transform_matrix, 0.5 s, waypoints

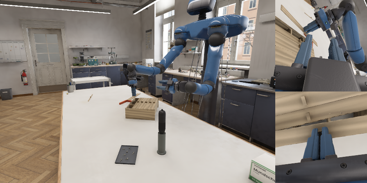R 662 -72 164, -2 13 -99, 62 78 9, 7. L 568 181 282, 47 -88 -2, -57 -32 76, 36. Base. Camera 1172 1149 501, -40 -89 -23, -91 41 -2
right matrix: -0.783 0.621 -0.018 0.662 0.614 0.778 0.130 -0.072 0.095 0.091 -0.991 0.164; gripper: 0.007
left matrix: 0.673 -0.569 0.472 0.568 0.343 -0.324 -0.882 0.181 0.655 0.755 -0.023 0.282; gripper: 0.036
base: 0.000 0.000 0.000

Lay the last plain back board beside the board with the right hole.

right matrix: -0.802 0.597 -0.006 0.661 0.597 0.802 0.002 -0.094 0.006 -0.002 -1.000 0.119; gripper: 0.000
left matrix: 0.673 -0.570 0.471 0.568 0.343 -0.324 -0.882 0.181 0.655 0.755 -0.022 0.282
